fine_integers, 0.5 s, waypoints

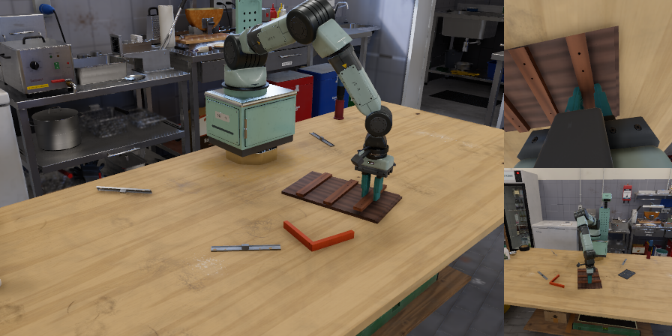R 521 7 34, 0 1 -100, 97 23 0, 25. Camera 1220 -1065 647, -69 60 -40, 66 75 0
52056,669,3391,-19522,-24549,-130,2471

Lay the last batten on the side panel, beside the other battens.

51952,641,2975,-19555,-24530,-146,0
